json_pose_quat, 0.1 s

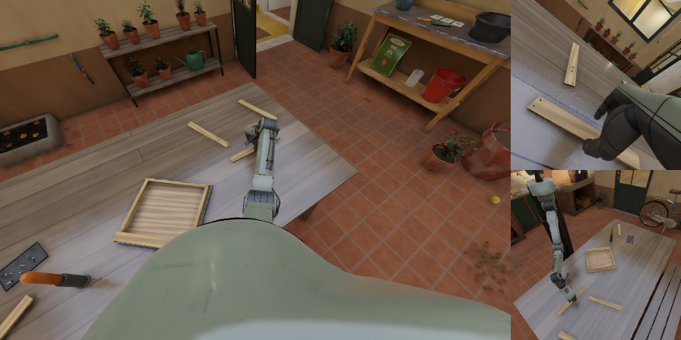R 765 -145 50, 1 -4 -100, 96 27 0, 29, tips 20 23 149, 20 90 150, 8 52 90, -13 48 80. Base. Head -12 57. Camera 99 -16 836, 54 -12 -84, -21 -98 0
{"arm": {"position": [0.765, -0.145, 0.050], "rotation": [0.015, 0.604, 0.797, -0.011], "gripper": 0.029, "thumb": [0.020, 0.023, 0.149], "index": [0.020, 0.090, 0.150], "middle": [0.008, 0.052, 0.090], "ring": [-0.013, 0.048, 0.080]}, "base": [0.000, 0.000, 0.000], "head": [-0.216, 0.990]}

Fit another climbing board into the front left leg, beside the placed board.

{"arm": {"position": [0.774, -0.161, 0.047], "rotation": [0.019, 0.580, 0.815, -0.009], "gripper": 0.030, "thumb": [0.020, 0.022, 0.149], "index": [0.020, 0.089, 0.149], "ring": [-0.013, 0.048, 0.079]}}
